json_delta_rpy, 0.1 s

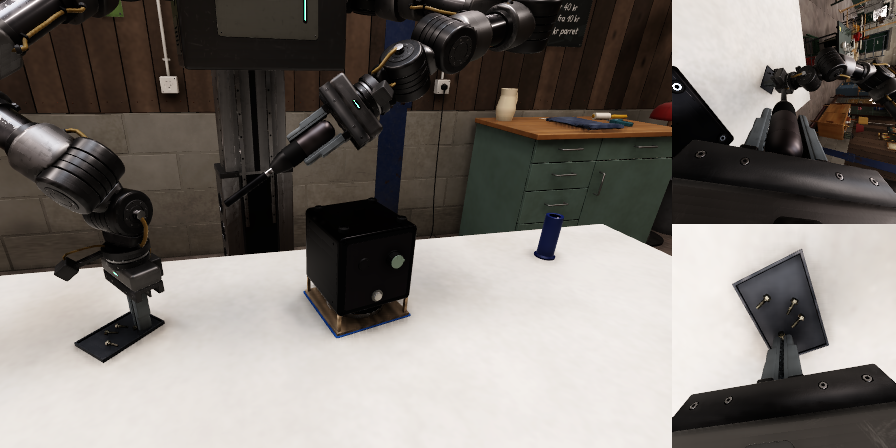R 371 -317 15, 0 0 -100, -89 -46 0, 3. L 421 -33 311, -9 -82 -56, -51 -44 74, 35. Base. Camera 1010 -241 447, -83 38 -40, 41 91 2

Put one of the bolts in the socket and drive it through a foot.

{"right": {"position": {"x": 0.2, "y": 0.1, "z": 2.1}, "grip": 0.00}, "left": {"grip": 0.00}}
